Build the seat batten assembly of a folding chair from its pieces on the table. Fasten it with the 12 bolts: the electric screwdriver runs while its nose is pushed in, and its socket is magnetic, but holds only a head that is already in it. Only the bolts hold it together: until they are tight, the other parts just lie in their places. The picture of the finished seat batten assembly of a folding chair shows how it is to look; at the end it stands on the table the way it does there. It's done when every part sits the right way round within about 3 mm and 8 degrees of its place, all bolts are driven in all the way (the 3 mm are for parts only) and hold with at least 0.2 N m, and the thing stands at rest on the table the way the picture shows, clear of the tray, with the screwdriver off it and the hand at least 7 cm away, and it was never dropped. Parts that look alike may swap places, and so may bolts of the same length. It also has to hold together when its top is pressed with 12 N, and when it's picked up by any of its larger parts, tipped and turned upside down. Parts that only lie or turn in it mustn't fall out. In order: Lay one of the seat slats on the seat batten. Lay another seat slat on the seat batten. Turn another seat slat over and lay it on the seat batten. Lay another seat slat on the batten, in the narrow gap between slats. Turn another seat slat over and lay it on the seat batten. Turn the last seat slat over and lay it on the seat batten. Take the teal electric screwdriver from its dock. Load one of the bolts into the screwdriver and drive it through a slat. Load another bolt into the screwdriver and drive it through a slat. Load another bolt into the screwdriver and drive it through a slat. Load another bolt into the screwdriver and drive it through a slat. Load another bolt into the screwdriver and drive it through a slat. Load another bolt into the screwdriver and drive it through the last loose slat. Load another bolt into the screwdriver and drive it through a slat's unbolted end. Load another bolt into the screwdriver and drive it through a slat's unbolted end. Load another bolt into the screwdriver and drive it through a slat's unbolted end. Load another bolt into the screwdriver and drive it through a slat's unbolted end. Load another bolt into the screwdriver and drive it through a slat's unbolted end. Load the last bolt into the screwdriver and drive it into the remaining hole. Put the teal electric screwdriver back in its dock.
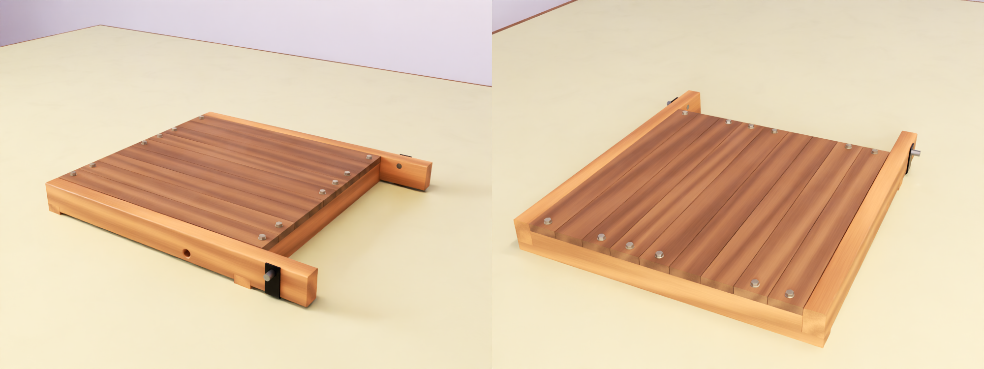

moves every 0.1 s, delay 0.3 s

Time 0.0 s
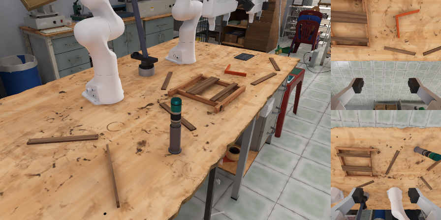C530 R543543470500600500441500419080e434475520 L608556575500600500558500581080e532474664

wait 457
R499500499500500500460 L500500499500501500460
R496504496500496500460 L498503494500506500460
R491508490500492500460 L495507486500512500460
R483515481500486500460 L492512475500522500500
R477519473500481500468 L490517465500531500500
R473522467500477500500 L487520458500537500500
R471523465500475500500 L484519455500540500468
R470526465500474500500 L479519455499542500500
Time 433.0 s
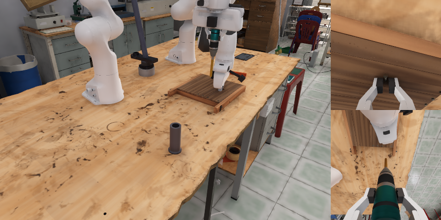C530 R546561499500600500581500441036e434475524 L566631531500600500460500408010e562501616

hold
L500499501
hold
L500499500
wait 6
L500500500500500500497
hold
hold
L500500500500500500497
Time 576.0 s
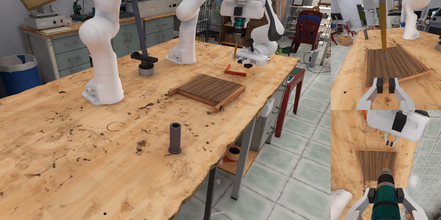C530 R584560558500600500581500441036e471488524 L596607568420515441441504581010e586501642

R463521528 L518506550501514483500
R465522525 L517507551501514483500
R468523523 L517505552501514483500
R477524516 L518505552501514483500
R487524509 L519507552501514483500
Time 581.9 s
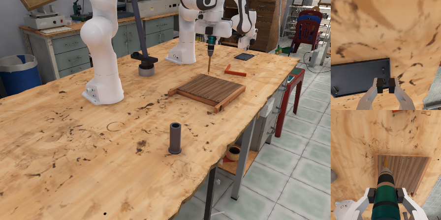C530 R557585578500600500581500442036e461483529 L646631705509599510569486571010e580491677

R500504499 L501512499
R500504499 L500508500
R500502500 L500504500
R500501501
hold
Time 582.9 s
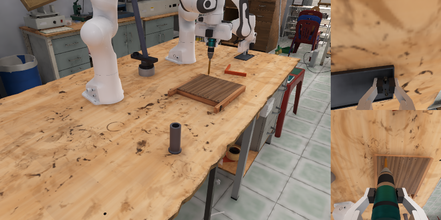C530 R557588577500600500581500442036e463483529 L647638705510599510567486573010e585496678

R503499500
R502500502
R500500502
R498500500
R498500499
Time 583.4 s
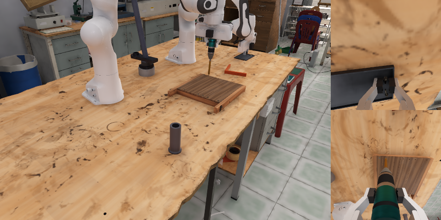C530 R558589577500600500581500442036e463484529 L647638705510599510567486573010e585496678

R499501499
hold
hold
hold
hold
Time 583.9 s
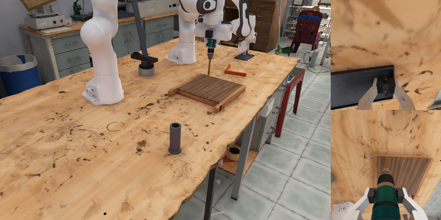C530 R557589577500600500581500442036e463483529 L647638705510599510567486573010e585496678

hold
hold
hold
hold
hold
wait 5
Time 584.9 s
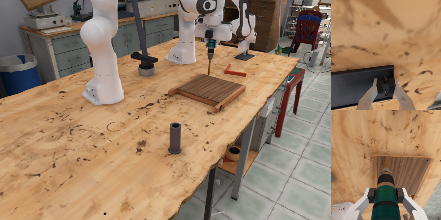C530 R557590577500600500581500442036e463484529 L647638705510599510567486573010e585496678

hold
hold
hold
hold
hold
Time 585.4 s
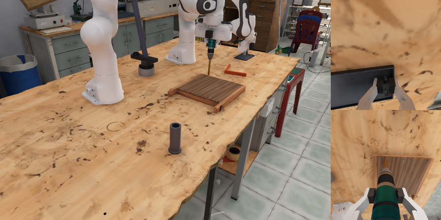C530 R557590577500600500581500442036e463484529 L647638705510599510567486573010e585496678

L500499500
hold
hold
hold
hold
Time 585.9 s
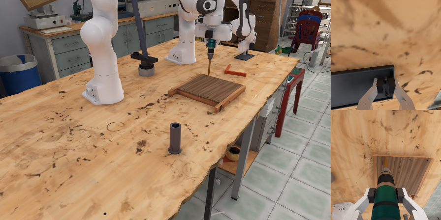C530 R557590577500600500581500442036e463484529 L647638705510599510567486573010e585496678

hold
hold
hold
hold
hold
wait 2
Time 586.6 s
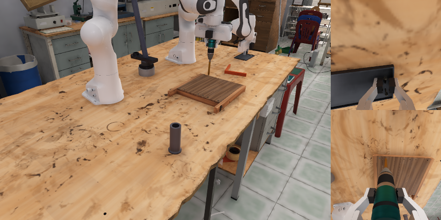C530 R557590577500600500581500442036e463484529 L647638705510599510567486573010e585496678

hold
hold
hold
hold
hold
hold
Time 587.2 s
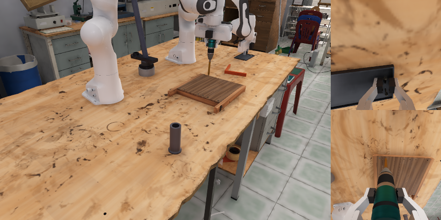C530 R557590577500600500581500442036e463484529 L647638705510599510567486573010e585496678

L500500501500500500497
hold
L500500500
hold
hold
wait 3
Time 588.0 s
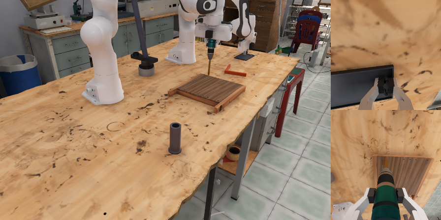C530 R557590577500600500581500442036e463484529 L647638705510599510567486573006e585496678

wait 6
R500500500 L499500499
R500502500 L498500499
R500503500 L498500498498500501500
R500504500 L498500497497500503500
R500505500 L498500497495499504500
R500506500 L498500497495499505500
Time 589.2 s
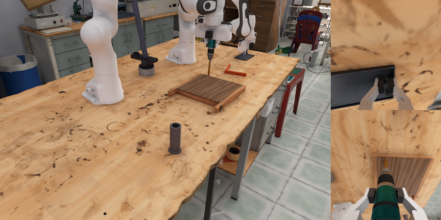C530 R557590577500600500581500442036e463484529 L646638704510599509567486573006e585496678

R499506500 L498499499495500505500
R499505500 L499499499495501504500
R499505500 L500499501
L500499500499500500504
R499505500 L500500499500500500500
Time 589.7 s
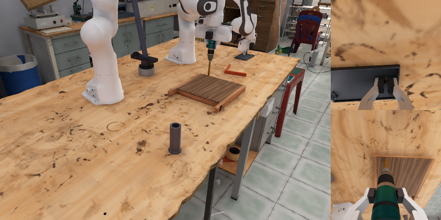C530 R558591577500600500581500442036e464484529 L645638703502600501568498574006e583495682

L500500501
hold
R499504500
R499505500
hold
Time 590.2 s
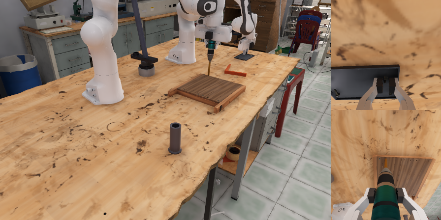C530 R557591578500600500581500442036e464484529 L645637703501600499568500574010e583495684

hold
R499505499
L502501498
R500506499 L504501497
R500505500 L504501496
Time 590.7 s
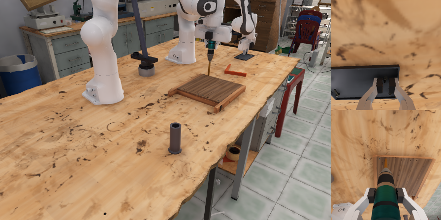C530 R557591578500600500581500442036e464484529 L645637703501600499568500574010e583495684

R499505500 L504501496
hold
R499505500 L501502498
hold
hold
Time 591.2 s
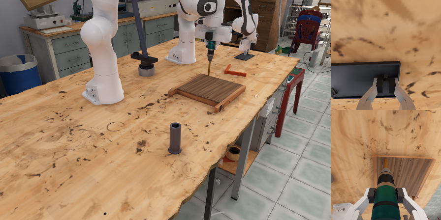C530 R557592577500600500581500442036e465484529 L647638702501600499568500574010e584495683

R499505500
hold
hold
hold
R499505499
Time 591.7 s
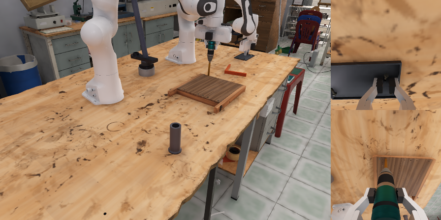C530 R557592578500600500581500442036e465484529 L647638701501600499568500574010e584496683

hold
hold
R500505499
hold
hold
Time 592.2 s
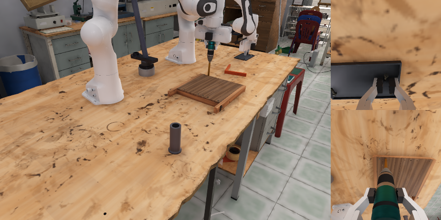C530 R557592577500600500581500442036e465484529 L647638701501600499568500574010e584496683

hold
R500505500
hold
hold
hold
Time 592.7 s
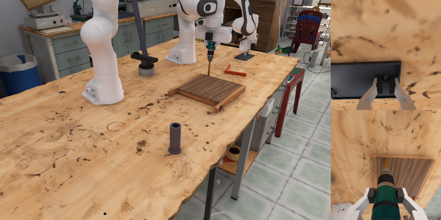C530 R557592577500600500581500442036e465484529 L647638701501600499568500574010e584496683

R499505499
hold
hold
hold
hold
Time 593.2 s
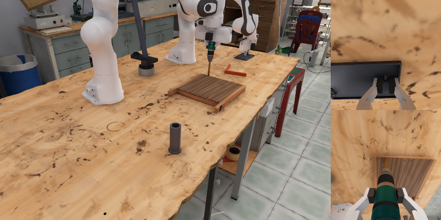C530 R557593577500600500581500442036e465485529 L647638701501600499568500574010e584496683

hold
hold
hold
hold
hold
